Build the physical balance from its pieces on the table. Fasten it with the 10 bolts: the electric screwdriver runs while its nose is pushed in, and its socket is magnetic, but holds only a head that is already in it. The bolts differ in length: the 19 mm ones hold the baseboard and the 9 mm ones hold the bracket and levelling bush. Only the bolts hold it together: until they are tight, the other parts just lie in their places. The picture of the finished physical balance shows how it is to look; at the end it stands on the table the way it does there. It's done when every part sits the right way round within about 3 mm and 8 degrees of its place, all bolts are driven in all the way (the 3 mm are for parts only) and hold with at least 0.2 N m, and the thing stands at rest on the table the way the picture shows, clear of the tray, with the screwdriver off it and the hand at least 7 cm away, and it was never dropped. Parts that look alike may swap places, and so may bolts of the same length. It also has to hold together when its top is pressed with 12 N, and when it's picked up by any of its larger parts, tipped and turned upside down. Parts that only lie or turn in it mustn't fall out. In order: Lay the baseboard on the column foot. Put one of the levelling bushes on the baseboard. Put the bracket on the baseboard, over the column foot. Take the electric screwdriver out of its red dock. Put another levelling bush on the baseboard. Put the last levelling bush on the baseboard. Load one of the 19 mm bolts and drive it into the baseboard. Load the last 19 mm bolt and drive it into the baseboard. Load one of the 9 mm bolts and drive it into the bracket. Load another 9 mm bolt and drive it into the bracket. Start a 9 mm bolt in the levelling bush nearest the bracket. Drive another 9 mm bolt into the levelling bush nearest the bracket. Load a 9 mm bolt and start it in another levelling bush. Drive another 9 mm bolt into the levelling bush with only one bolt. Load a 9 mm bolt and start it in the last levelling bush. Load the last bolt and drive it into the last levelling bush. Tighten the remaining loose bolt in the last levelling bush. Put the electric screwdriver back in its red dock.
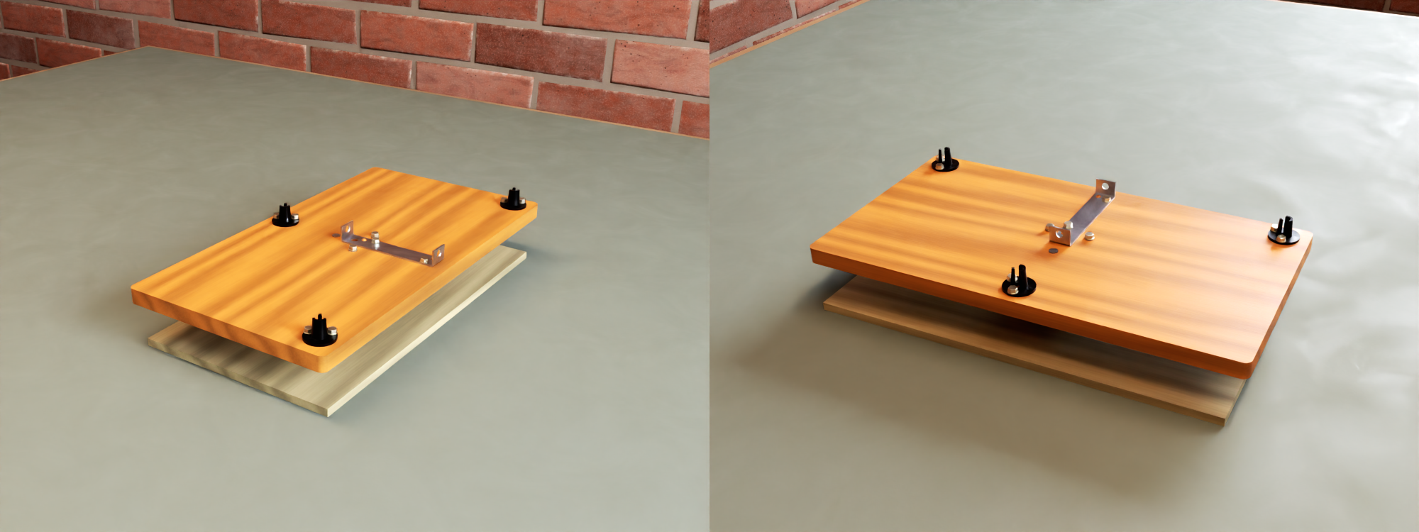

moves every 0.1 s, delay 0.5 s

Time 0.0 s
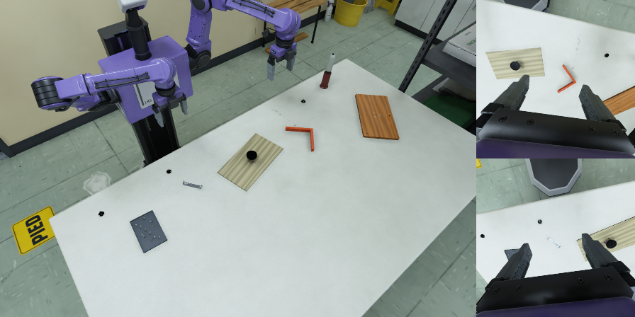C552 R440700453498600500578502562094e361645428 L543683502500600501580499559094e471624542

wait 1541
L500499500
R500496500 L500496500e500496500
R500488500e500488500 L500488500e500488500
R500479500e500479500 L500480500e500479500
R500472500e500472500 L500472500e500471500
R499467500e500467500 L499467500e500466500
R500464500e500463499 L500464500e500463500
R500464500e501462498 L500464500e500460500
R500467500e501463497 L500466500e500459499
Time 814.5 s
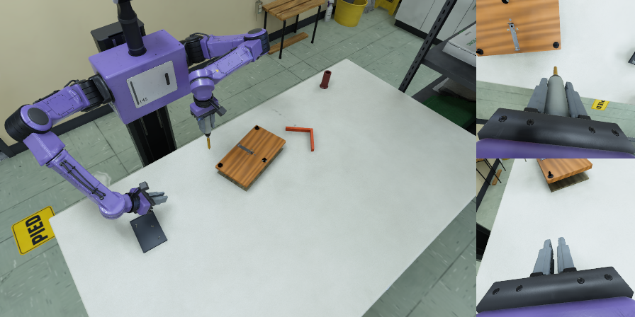C552 R432748396555566551568500427013e353649400 L476707453500600497420499440032e521657519

R493504466481498520500 L547506536
R494506469480498520500 L547506535
R494510472482498518500 L546506534
R495516474485498514500 L545506533
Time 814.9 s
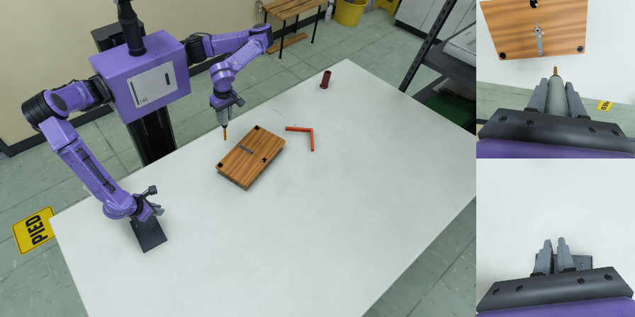C552 R429750380531590532570501429013e371639406 L495709469500600498420499440032e527664543

R496523478490499509500 L544506532
R497526485495499505500 L539507530
R499523493 L532509526
R499514498 L520513518
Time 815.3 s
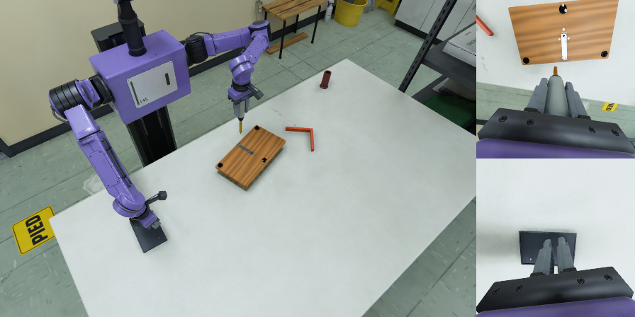C552 R426751369510599513572502430013e384637412 L510711480500600498420498440032e527669557

L510514509
L503510503
hold
hold
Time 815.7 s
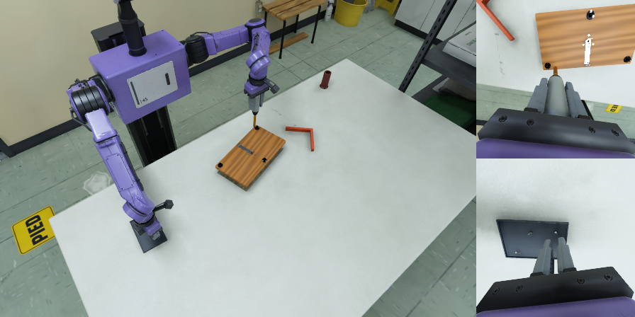C552 R425760361499600502572502431013e395644413 L526715492500600498420499440032e522675573

hold
R500500501
hold
hold
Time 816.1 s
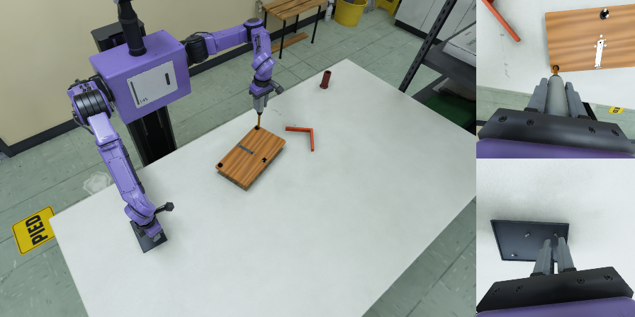C552 R425761361499600502573502431013e396645412 L529719494500600498420499440032e521676576

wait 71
R502503501 L500500500
R505508504500501500500 L500502500
R507512505 L500503499
R505512504 L500503499
R502510502 L500502499
R500508501 L500502500
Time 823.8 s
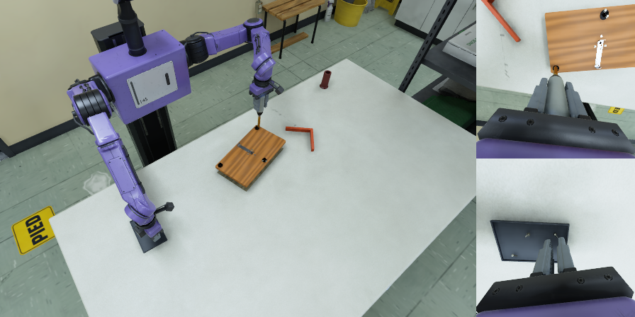C552 R425761361499600502573502431013e396645412 L529719494500600498420499440032e521676576

hold
hold
R500500500
hold
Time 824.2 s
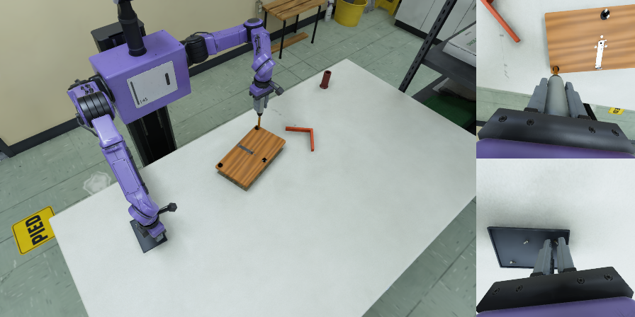C552 R427765362499600502572502431013e398648412 L529720494500600498420499440032e521677576

L499499500
hold
hold
hold
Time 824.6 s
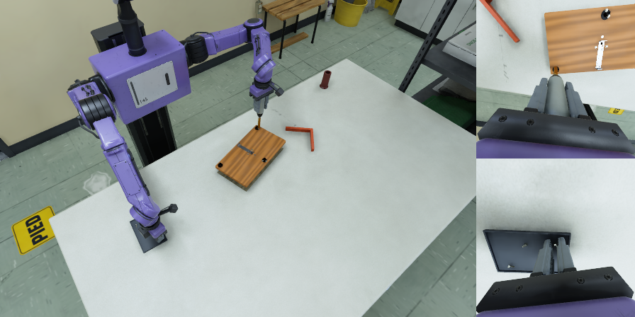C552 R427767363499600502572502431013e398649412 L529721494500600498420499440032e521677576

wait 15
R500500500500500500497
L499500500
R500500500500500500497 L499501501
L500501501
L500501501
L500501500
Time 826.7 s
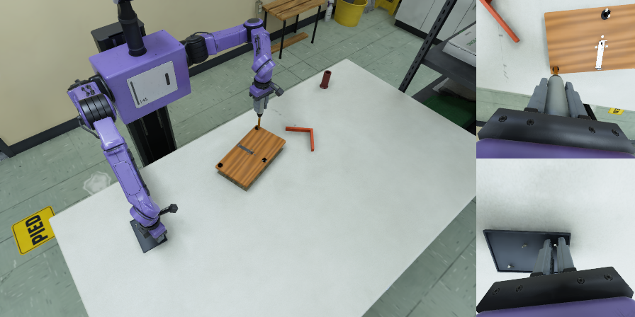C552 R427767363499600502572502431011e398649412 L529721494500600498420499440032e521677576

hold
hold
L500501500
hold
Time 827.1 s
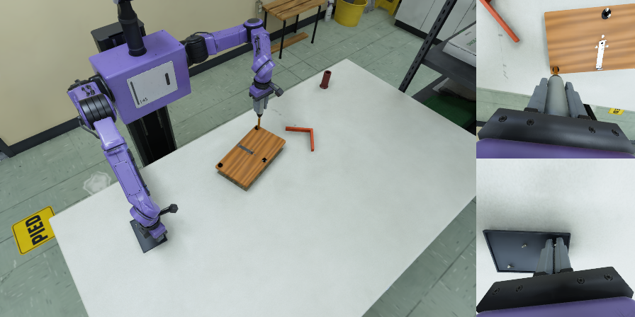C552 R427767363499600502572502431007e398649412 L529721494500600498420499440032e521677576

hold
hold
hold
hold
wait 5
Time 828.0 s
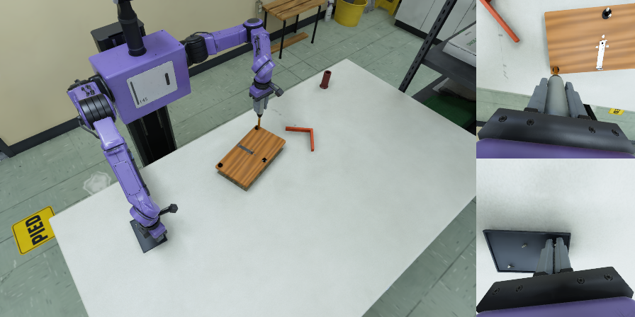C552 R427767363499600502572502431007e398649412 L529722494500600498420499440032e521677576

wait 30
R500499500
R499492500 L499500500
R499485503 L499499500
R500484516
R502488531
R504494544 L500499500
R505498550
R505502552 L500500500
R504504549 L500501500
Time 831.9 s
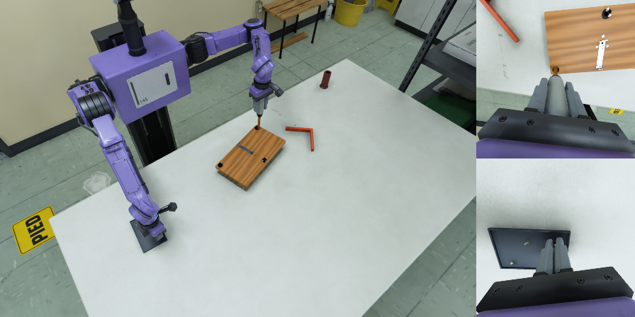C552 R426764363499600502572502431007e398647413 L529722494500600498420499440032e521677576

R503509537
R503514524
R502516512
R501513505
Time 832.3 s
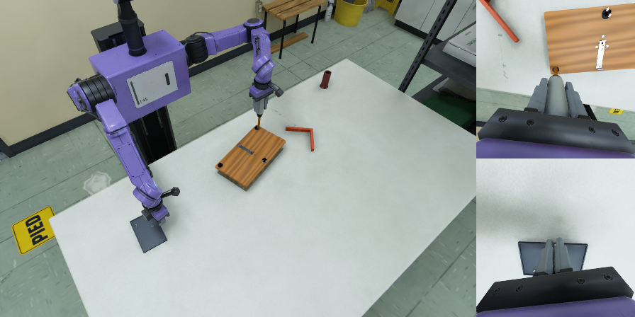C552 R428762379499600501572502431007e399639420 L529722494500600498420499440032e521677576

hold
R500502500500500500507
R500500500
hold
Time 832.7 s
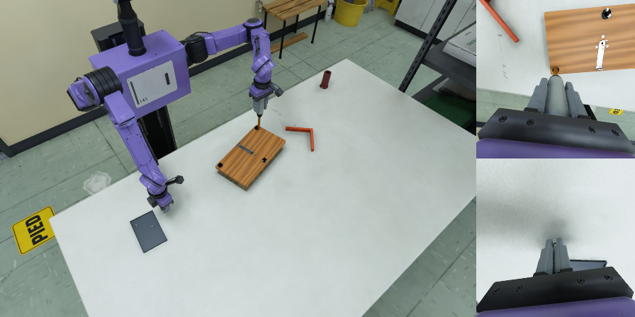C552 R429765391499600501572502431007e403636426 L529722494500600498420499440032e521677576

hold
hold
hold
R500499500
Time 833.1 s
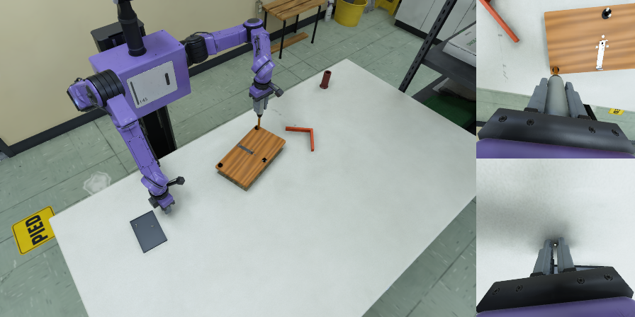C552 R429768392499600502572502431014e404638426 L529722494500600498420499440032e521677576

R499494499500499500500
R498489498500497500500
R496488494500492500500
R495490492500488500500
R496494493500490500500
R498498496
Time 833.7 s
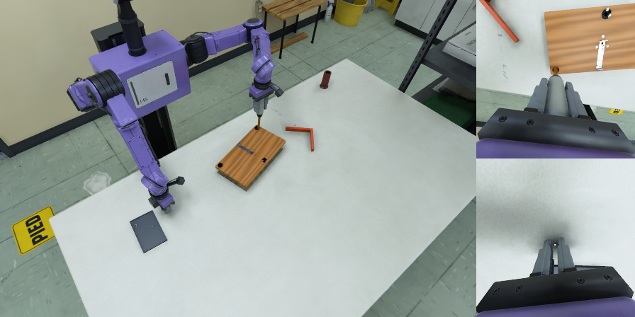C552 R429767392499600502572502431014e404638426 L529722494500600498420499440032e521677576

hold
R500500500
hold
hold
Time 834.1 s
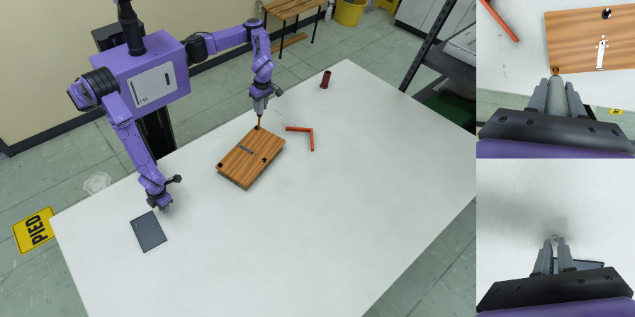C552 R428764390499600501579502438014e402636425 L529722494500600498420499440032e521677576

hold
hold
hold
hold
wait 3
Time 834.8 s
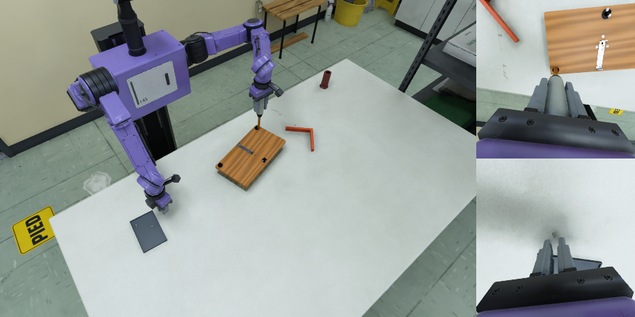C552 R428763389499600501580502440014e401635425 L529722494500600498420499440032e521677576

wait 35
R500503499500497500500 L500502500
R500508499500493500500 L500505500
R500511499500493500500 L500506500
R501511500
R501508499
R500506500
hold
R500501500
hold
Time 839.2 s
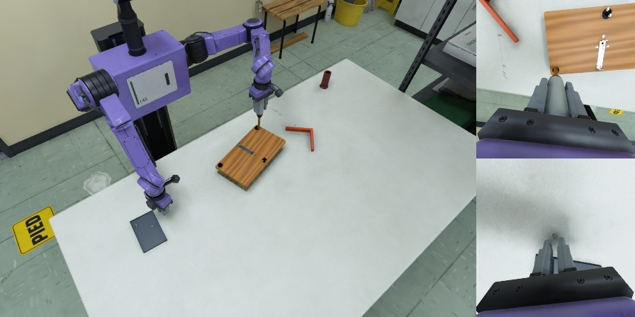C552 R428766389499600501584502445014e401637423 L529722494500600498420499440032e521677576

hold
hold
hold
L500501501
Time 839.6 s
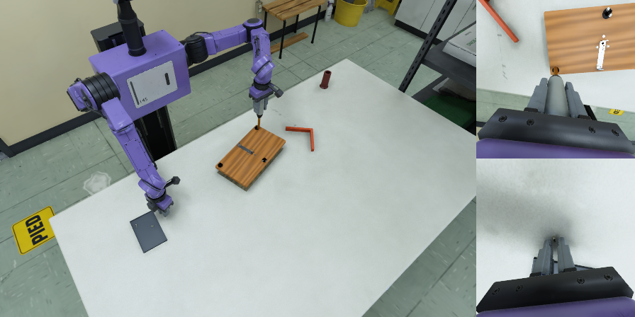C552 R428768389499600501584502446014e402639422 L529723494500600498420499440032e521677576

L500499501
hold
L500500500
hold
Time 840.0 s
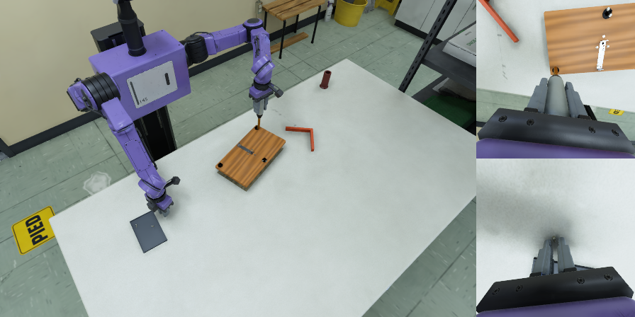C552 R428768389499600501584502446014e402639422 L529723494500600498420499440032e521677576

hold
hold
hold
hold
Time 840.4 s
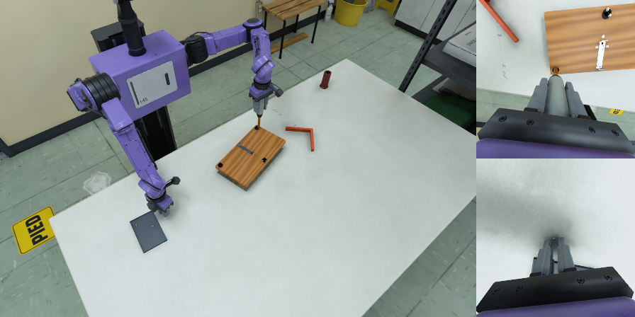C552 R428768389499600501584502446014e402639422 L529722494500600498420499440032e521677576

hold
hold
hold
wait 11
R500500500500500500497 L500500500500499500500
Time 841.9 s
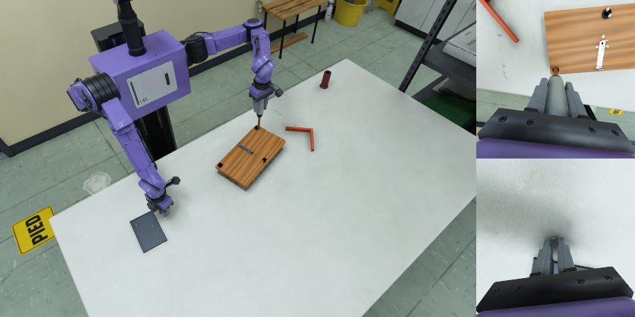C552 R428768389499600501584502446014e402639422 L529722494500600498420499440032e521677576

R500500500500500500509 L500500500500496500500
R500500500500500500497 L500499501500495500500
R500500500500500500497 L500496501500496500500
R500500500500500500497 L500492500
R500500500500500500497 L500487500
L500487500
R499500500500500500497 L500491500
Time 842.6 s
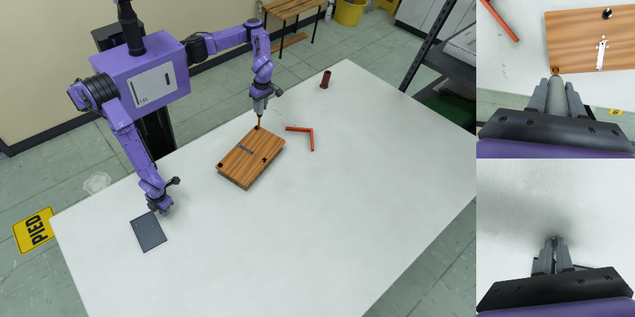C552 R428768389499600501584502446013e402639422 L529722494500600498421499439032e521677576

L500495500
hold
R500500500500500500509
L500499500
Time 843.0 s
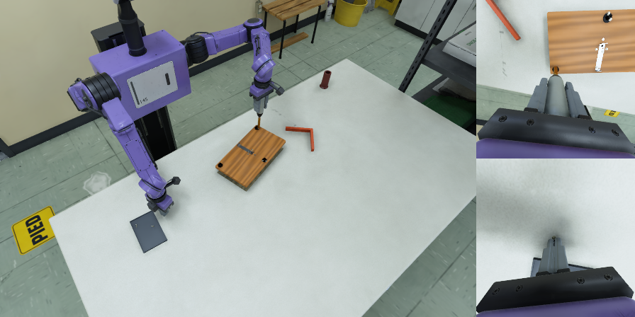C552 R428768389499600501584502446002e402639422 L529719495500600498423499436032e521676576

hold
hold
hold
hold
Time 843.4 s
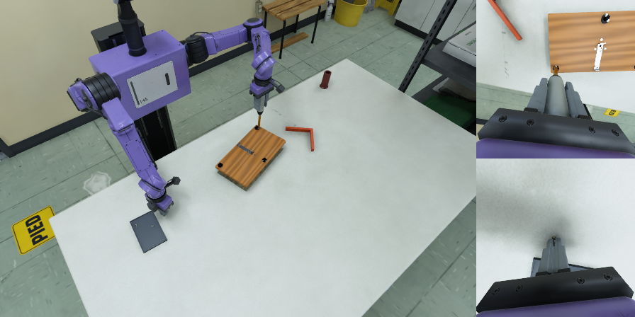C552 R428768389499600501584502446002e402639422 L529718494500600498423499436032e521676576

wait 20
R499494501 L496497497
R499486502 L490494493
R500480506504500497500 L479491485
R501480512511502493500 L469489477
R502483518517504489500 L460489470500501500500e513490466
R502487522520505486500e448499466 L455489464
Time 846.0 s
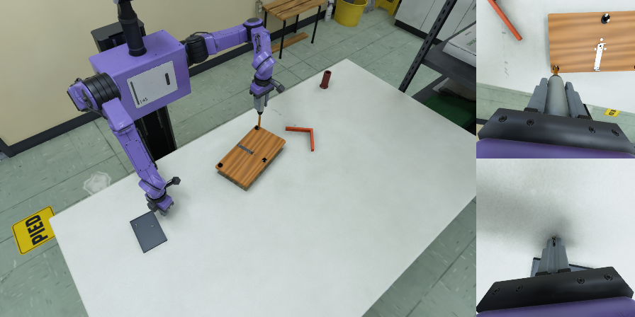C552 R428768389499600501584502446003e402638423 L529718494500600498423499436032e521676575

R503489524522505484500 L453489463
R504489525522505483500 L454490464500501500500
R504487525522506483500 L454488466
R504487525522506483500 L453489467
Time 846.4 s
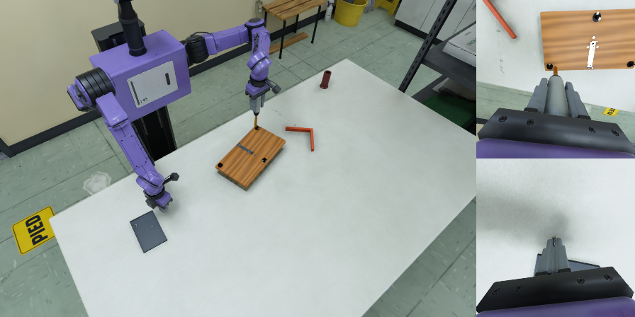C552 R428762391502600506584502446003e397634422 L523716490500600498423499436032e523674571

R504487525522506482500 L453490466
R504486524521505482500 L454491465499501500500
R504486523520505481500 L455491464
R504486523520505481500 L455489464
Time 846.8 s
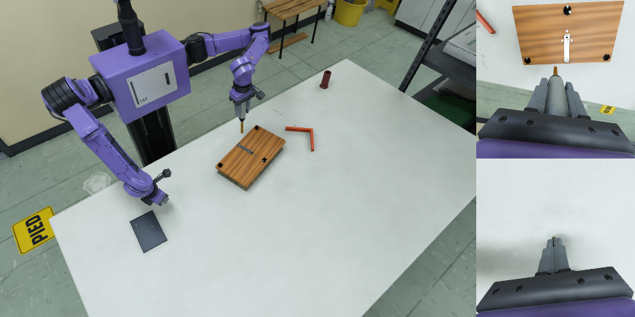C552 R430757401524591533580501440003e373637408 L505711475501600498422500437032e528668550

R505486523520505481500 L455489463499501501500e482484448
R505486521520506481500 L455489462
R508487519519506481500 L455490462
R510488518519506480500 L456489464500501500500e470488453
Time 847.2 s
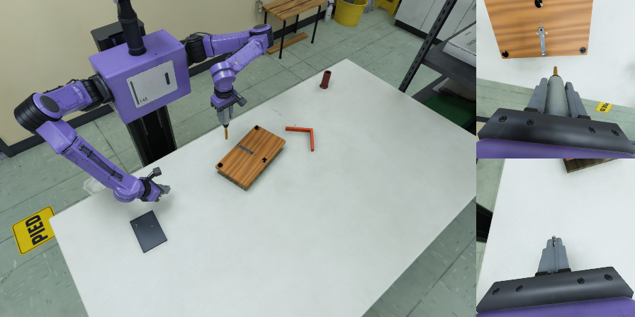C552 R432752411545573552576500435003e356646401 L488708463501600499422500438032e526661531

R512489517518505480500 L456489465
R512489514517505481500 L455489465499501500500
R512491511514505484500 L457489466e464492462
R509494508510504488500 L460489468
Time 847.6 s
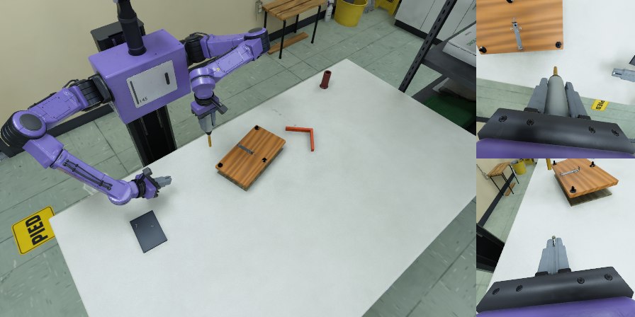C552 R435747419561549562572500430003e345656398 L473705451500600498421499439032e521656517

R506497506506502492500 L467491474
R503499503503501496500 L475493480
L485496487
hold
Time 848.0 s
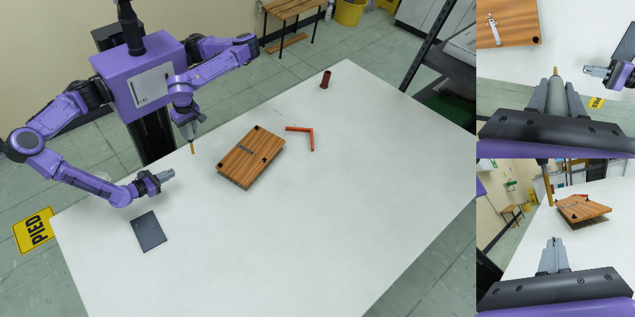C552 R439742425573518566567499426003e339671396 L457702438500600499420500440032e509652500

L499498498
hold
hold
hold
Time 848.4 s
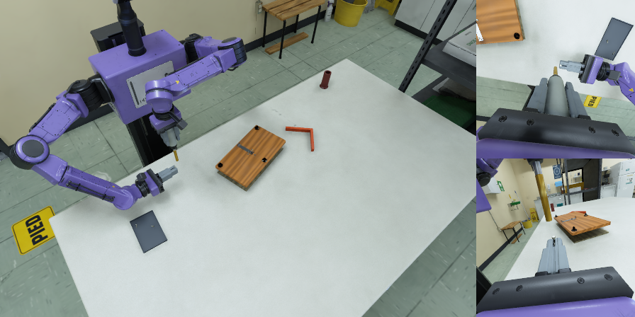C552 R442740427577502564564499423003e340677396 L444699428500600499420499440032e496650490

hold
hold
hold
hold
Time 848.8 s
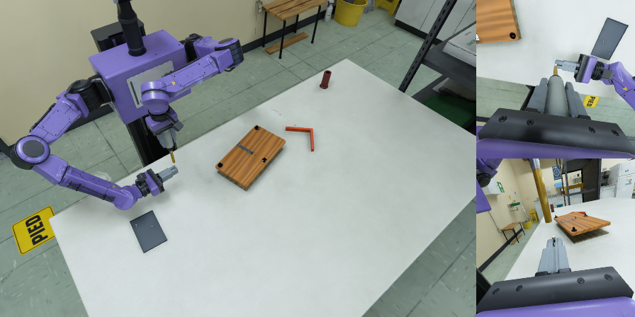C552 R442740427577502564564499423003e340678396 L442698427500600498420499440032e495649489

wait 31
L500503500
L500510499
L500514498
L500514498500501500500e502511495
L499511499
L499508500
R500499501 L499506501
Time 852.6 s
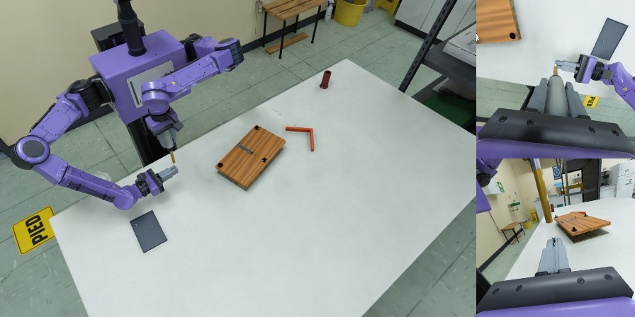C552 R442740427577502564564499423003e340678396 L442699426500600498420499440032e495649489

L499505501
R500499500500500500509 L499506501
L499507500
R501498500 L500506501
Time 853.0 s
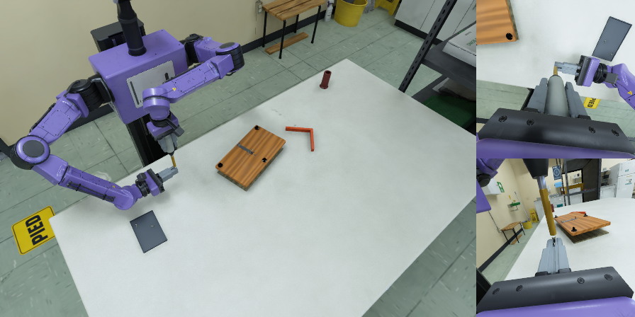C552 R442740427577502564564499423003e340677396 L442705426500600498420499440032e495653487

L501505501
hold
hold
L501503501
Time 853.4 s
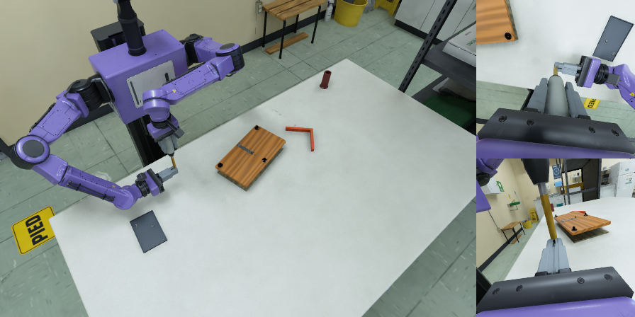C552 R442741427577503564564499423003e340677396 L442706426501600498420499440032e495654487

L501503502
hold
L500503501
L499503500
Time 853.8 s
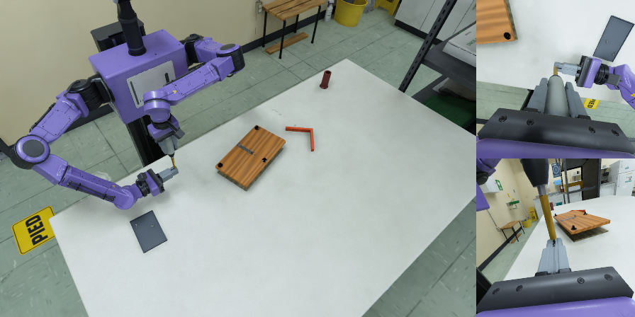C552 R442741427577504564564499423003e340677396 L442707426500600498420499440032e496654487

hold
hold
hold
R500500501500500500500 L500499501500500500500
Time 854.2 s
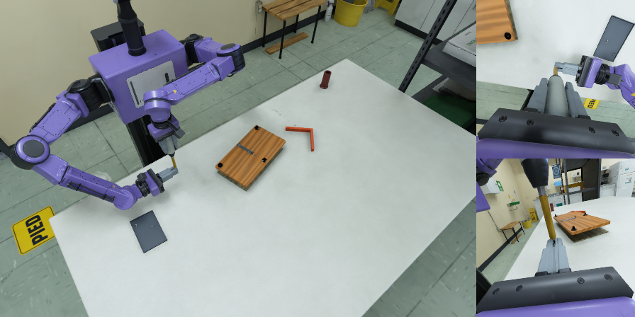C552 R442741427577503564564499423003e340677396 L442707426501600498420499440032e496654487

hold
hold
hold
hold
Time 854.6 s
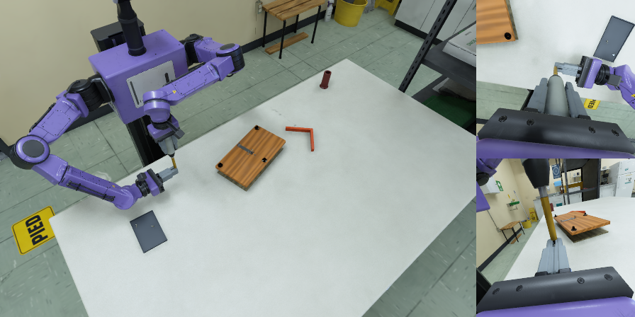C552 R442740427577503564564499423003e340677396 L442707426501600497420499440032e496654487

R500499500
hold
hold
hold
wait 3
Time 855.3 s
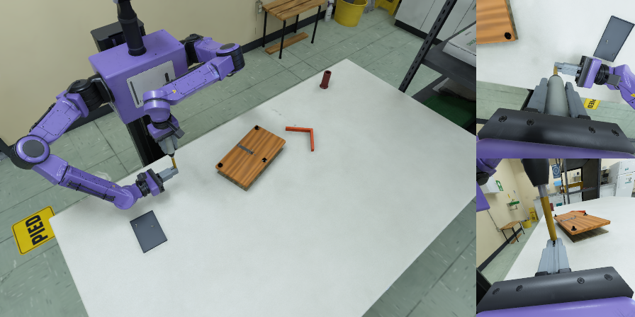C552 R442741427577504564564499423003e340677396 L442706426501600498420499440032e496654487

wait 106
R500499500500500500515
R500499500500500500507
R500500500500500500497
R499500500500500500497
hold
R500500501
hold
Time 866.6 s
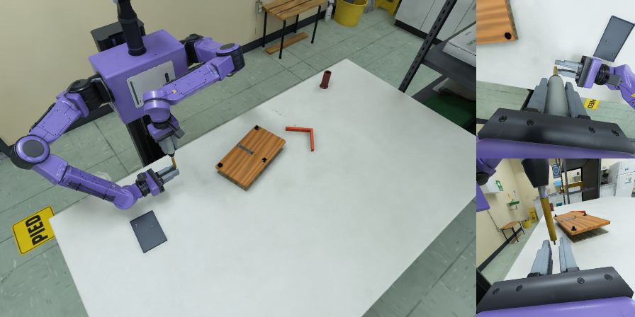C552 R442740427577504564564499423014e340677396 L442707426501600498420499440032e496654487

hold
R496501497 L501495500
R489501491 L502488501
R482503485498494502508 L509486507
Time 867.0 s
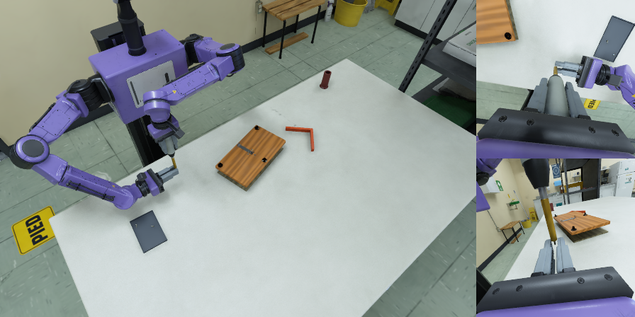C552 R442740427577504564564499423011e339677396 L442707426501600498420499440032e496654487

R477505482493484507500 L520491518
R476507481487471511500 L533499529e533501528
R477507481481462514500 L544504536
R477507480477456513500 L549505539
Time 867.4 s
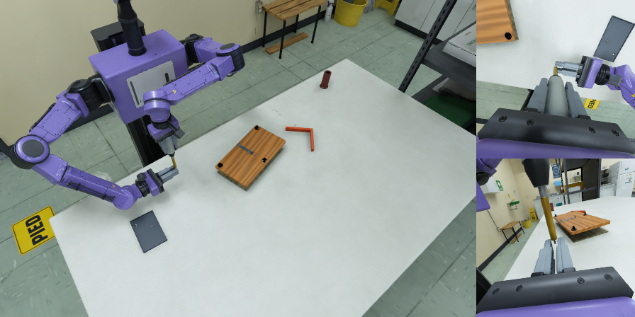C552 R441741426577504564564499423011e339677396 L442705426501600498420499440032e496653487

R476507478475453511500 L549506540e538509546
R475507475473453508500 L548505540
R476507473472453504500 L547506540
R478505471472453499500 L547505539e527513552
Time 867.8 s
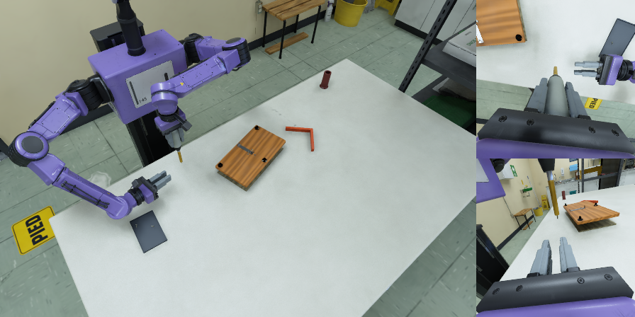C552 R431743419555520581583498445019e346670395 L452704434501600497420499440032e506652496

R479504469472452496500 L547505539
R480503467473453492500 L547505539
R481503467475453488500e499478508 L547506539
R484503467477453484500 L546506540
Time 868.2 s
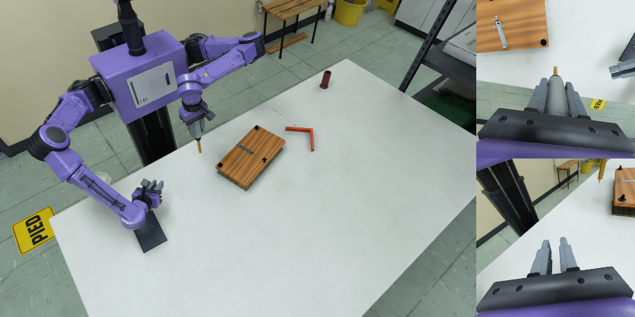C552 R421747410502552586600498499019e365662395 L470706449500600497420499440032e519656514

R486503467480453481500 L545505540501500500500
R489503469483453478500e459491500 L545505540
R492503472486453476500 L545506540e497520553
R495505475490453474500 L546507539
